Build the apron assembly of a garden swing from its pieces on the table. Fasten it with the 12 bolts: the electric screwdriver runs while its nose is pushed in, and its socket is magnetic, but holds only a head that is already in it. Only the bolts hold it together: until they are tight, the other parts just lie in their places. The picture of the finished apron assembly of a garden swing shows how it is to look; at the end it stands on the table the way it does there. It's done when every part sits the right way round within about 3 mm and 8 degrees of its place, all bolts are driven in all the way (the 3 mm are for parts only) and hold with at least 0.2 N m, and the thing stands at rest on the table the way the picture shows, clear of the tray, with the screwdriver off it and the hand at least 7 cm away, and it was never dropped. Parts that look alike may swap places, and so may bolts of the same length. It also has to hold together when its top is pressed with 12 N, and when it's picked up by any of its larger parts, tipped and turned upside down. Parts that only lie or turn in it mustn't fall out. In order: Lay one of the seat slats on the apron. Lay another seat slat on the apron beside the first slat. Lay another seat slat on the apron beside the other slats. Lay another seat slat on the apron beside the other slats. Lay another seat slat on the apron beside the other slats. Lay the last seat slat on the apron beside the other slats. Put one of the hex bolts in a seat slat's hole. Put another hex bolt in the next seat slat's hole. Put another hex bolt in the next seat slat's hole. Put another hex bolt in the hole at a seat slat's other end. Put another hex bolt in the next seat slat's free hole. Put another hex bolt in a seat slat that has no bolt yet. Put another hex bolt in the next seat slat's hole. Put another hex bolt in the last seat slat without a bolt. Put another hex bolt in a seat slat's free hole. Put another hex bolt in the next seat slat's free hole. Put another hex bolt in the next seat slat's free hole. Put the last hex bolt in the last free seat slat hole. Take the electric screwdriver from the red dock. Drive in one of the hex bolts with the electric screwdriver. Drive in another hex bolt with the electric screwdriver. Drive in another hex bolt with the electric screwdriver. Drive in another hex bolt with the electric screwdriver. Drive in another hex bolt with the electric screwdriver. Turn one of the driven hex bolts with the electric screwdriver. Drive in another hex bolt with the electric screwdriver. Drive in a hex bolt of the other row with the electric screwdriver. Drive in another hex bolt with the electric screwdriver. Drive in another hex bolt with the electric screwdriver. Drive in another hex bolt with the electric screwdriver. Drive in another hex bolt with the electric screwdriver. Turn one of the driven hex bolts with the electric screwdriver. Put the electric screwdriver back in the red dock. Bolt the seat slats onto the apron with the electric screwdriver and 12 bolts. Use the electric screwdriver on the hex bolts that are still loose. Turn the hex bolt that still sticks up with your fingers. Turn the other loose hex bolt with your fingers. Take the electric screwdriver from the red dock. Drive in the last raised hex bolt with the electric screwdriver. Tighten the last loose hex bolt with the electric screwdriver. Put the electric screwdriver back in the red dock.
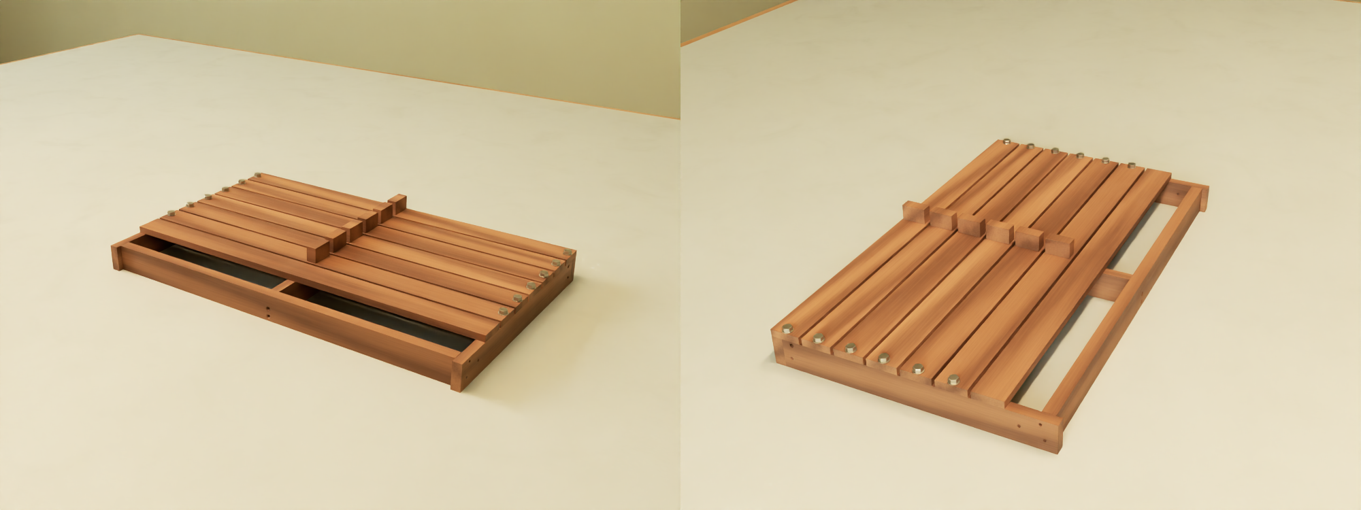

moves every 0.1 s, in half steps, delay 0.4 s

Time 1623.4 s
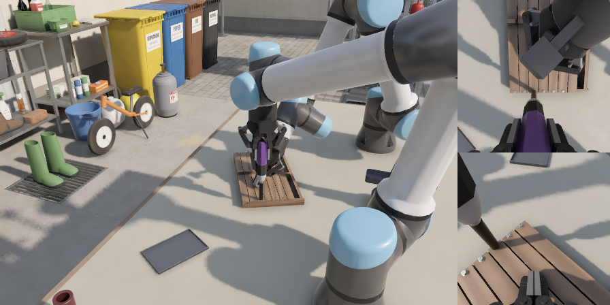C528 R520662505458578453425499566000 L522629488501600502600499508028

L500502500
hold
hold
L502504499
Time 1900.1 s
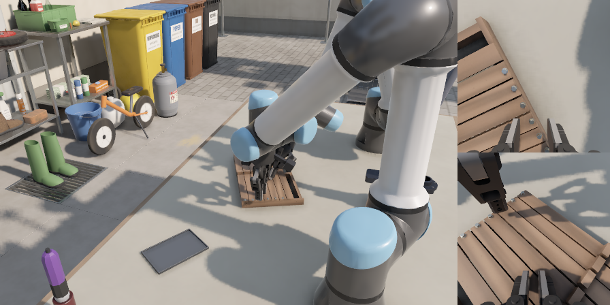C528 R531662518459578454425500566010 L522660488500600500463500407030

hold
hold
hold
hold
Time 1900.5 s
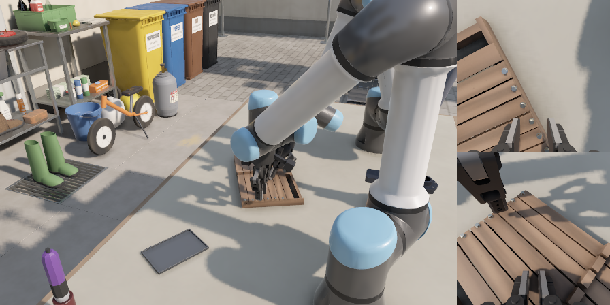C528 R531662518459578454425500566010 L522660488500600500463500407030

hold
hold
hold
hold
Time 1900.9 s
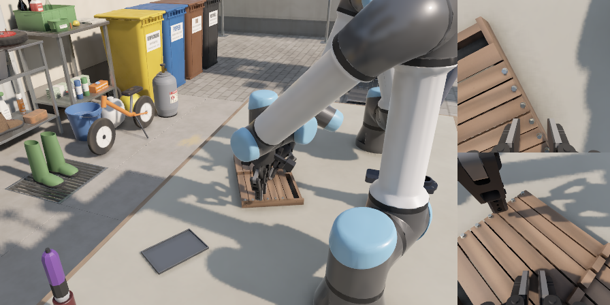C528 R531662518459578454425500566010 L522660488500600500463500407030

hold
hold
hold
hold
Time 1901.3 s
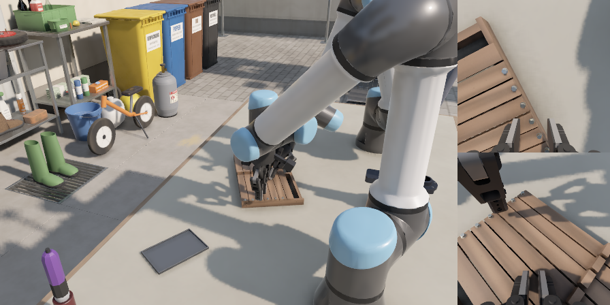C528 R531662518459578454425500566010 L522660488500600500463500407030

hold
hold
hold
hold
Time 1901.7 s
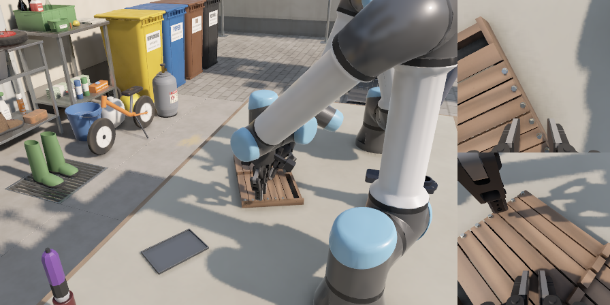C528 R531662518459578454425500566010 L522660488500600500463500407030

hold
hold
hold
hold
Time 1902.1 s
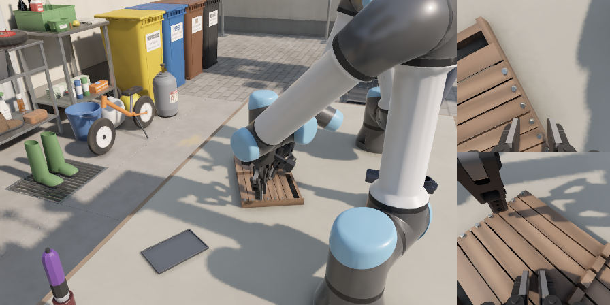C528 R531662518459578454425500566010 L522660488500600500463500407030

hold
hold
hold
hold
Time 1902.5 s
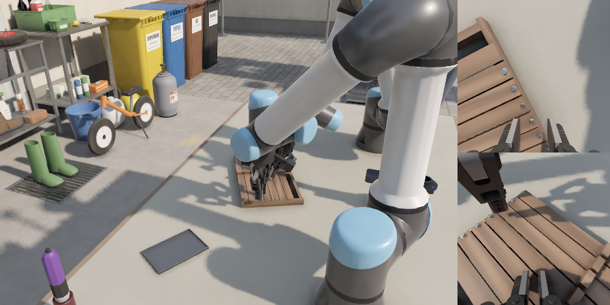C528 R531662518459578454425500566010 L522660488500600500463500407030

hold
hold
L500488500
L496462500
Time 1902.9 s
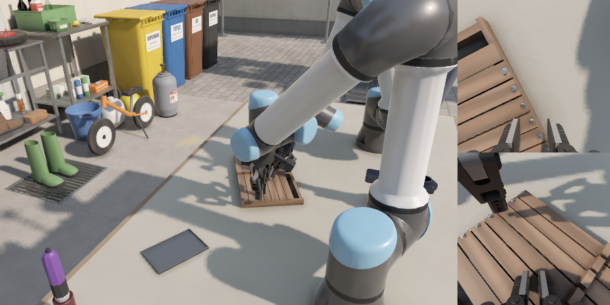C528 R531662518459578454425500566010 L522660488500600500463500407030

L485440490
L468428472499496498500
L452428451499492498500
L439434435498490501500
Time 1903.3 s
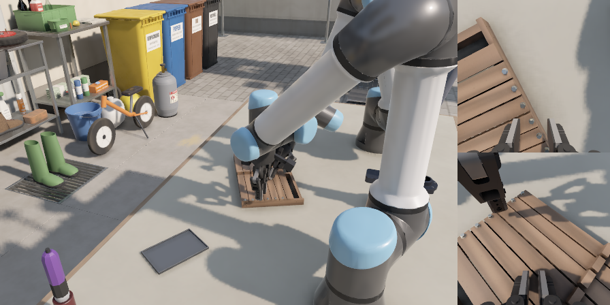C528 R531662518459578454425500566010 L522658487500600500463500407030

L432444430498490501500
L429454432497488499500
L429460434497488499500
R502520499 L428462430497488499500
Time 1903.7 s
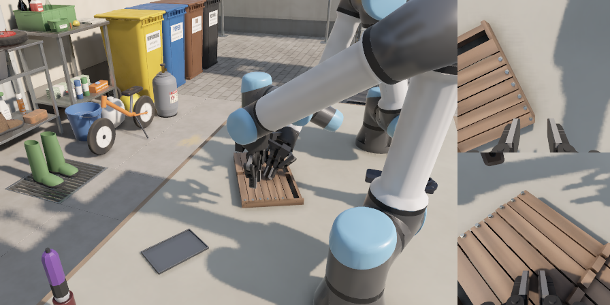C528 R531662518459578454425500566010 L514643480500600501467501406030

L428464428497488499520
L428464428498488501500
L427462426498488501500
L425460425497486499500
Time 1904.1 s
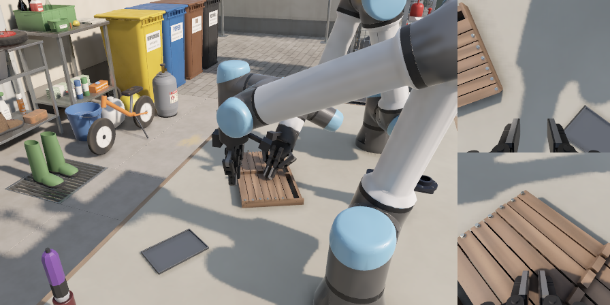C528 R531662518459578454425500566010 L499633465500600501475501403030

L428464428497486499500
L428470428498488501500
L426472427498488501500
L425472429497488499500
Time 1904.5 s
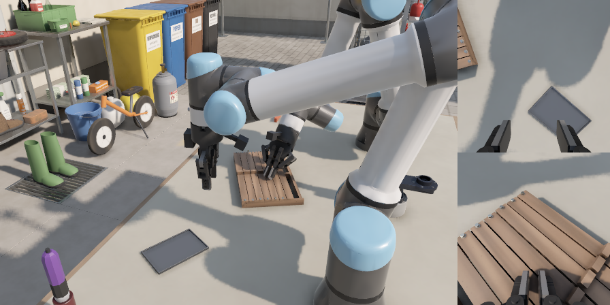C528 R531662518459578454425500566010 L483625449501600501484501401050

L426470427497488499500
L426468424498488501500
L430470427498488501500
L430474427498488501500
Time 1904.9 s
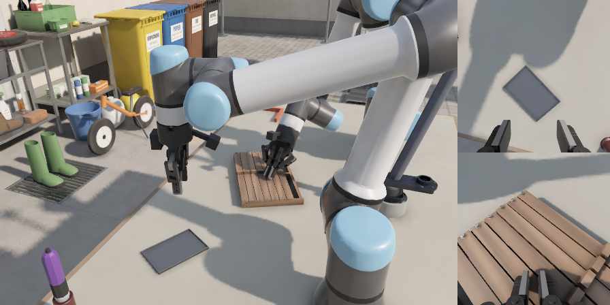C528 R531662518459578454425500566010 L467617434500600501493501400050

L430476427498488501500
L428474428500488500500
L425474429500488500500
L424476432498488501500
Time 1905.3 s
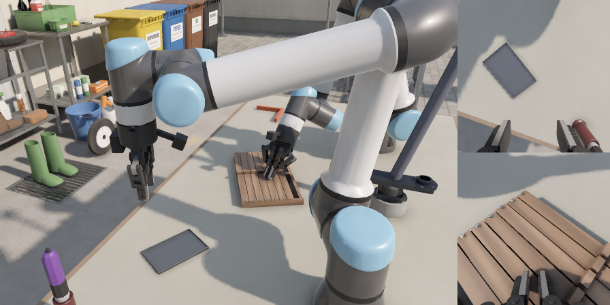C528 R531662518459578454425500566010 L452611418501600500502500400050

L423482430498488501500
L425488425498488501500
L432506430500490500500
L447528440500494500500
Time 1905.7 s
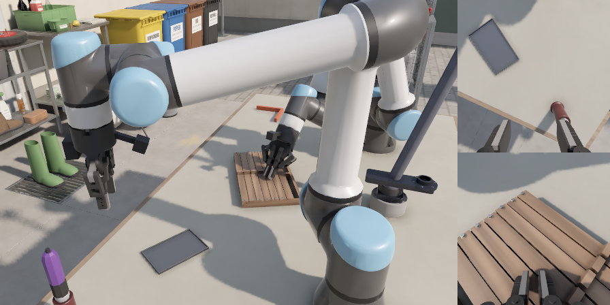C528 R531662518459578454425500566010 L436605402501600501511501401050

L466544459
L486546483
L496536497
hold
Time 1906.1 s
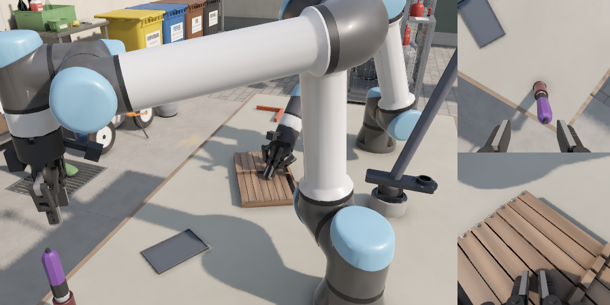C528 R531662518459578454425500566010 L420604387501600501519500402050

hold
hold
hold
hold
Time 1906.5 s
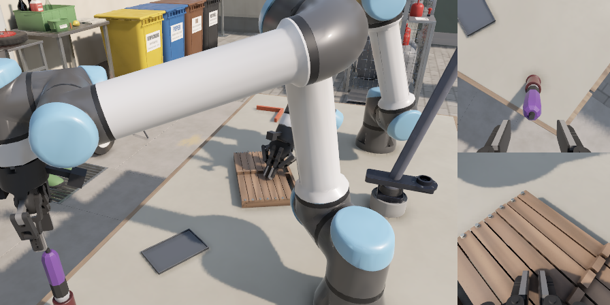C528 R531662518459578454425500566010 L417613383501600500520500402050

hold
hold
hold
hold
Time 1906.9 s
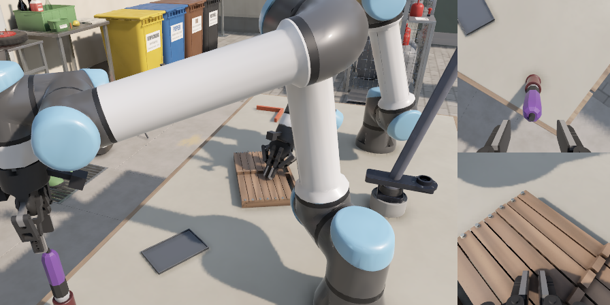C528 R531662518459578454425500566010 L417612383501600500520500402050

hold
hold
hold
hold
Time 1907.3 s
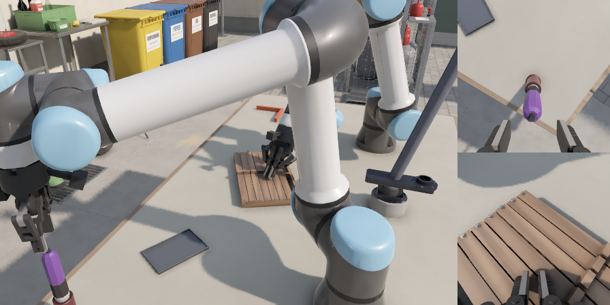C528 R531662518459578454425500566010 L417612383501600500520500402050

hold
hold
hold
hold
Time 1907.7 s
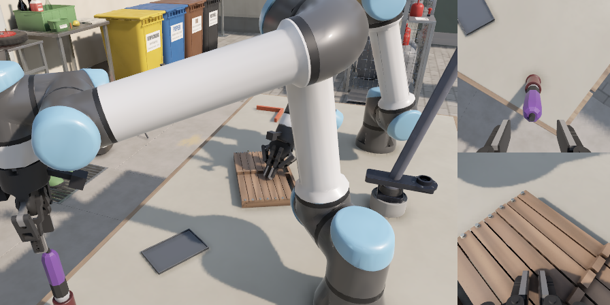C528 R531662518459578454425500566010 L417612383501600500520500402050

hold
hold
L500508500
L498526501
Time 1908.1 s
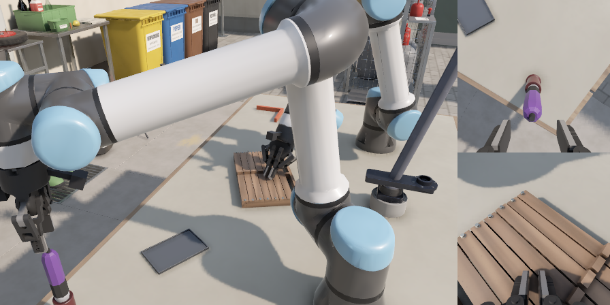C528 R531662518459578454425500566010 L417612383501600500520500402050

L498540501
L500542500
L500538500499498503500
L498536501
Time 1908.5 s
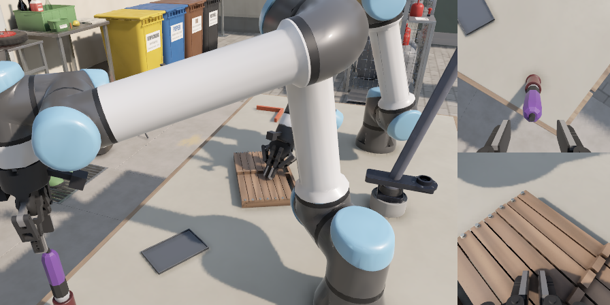C528 R531662518459578454425500566010 L417614383501600500520500402050

L499534503
L500532500
L500528500
L498524501
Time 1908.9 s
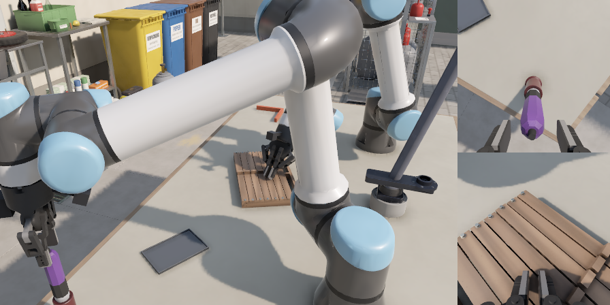C528 R531662518459578454425500566010 L417622383500600500521500402050

L498520501
L500516500
L501510502500500500460
L500506500500500500460
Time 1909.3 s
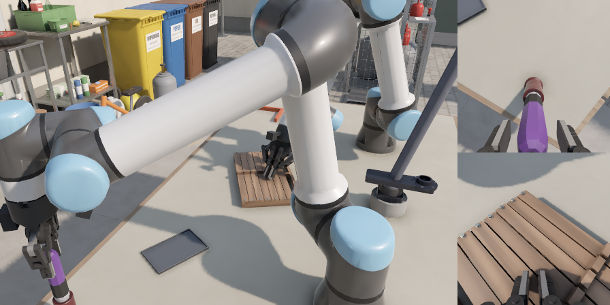C528 R531662518459578454425500566010 L417629384500600500521500402050

L500502500500500500460
L500502500500500500490
L500502500500500500490
L500502500500500500490
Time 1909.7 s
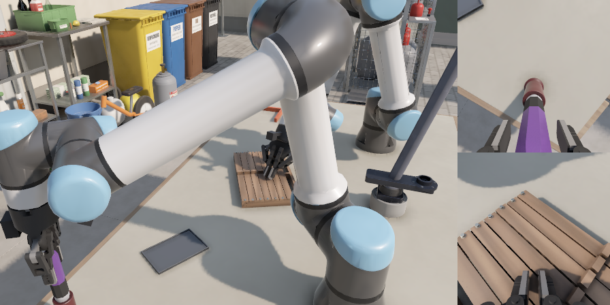C528 R531662518459578454425500566010 L417632384500600500521500402039

hold
hold
hold
hold
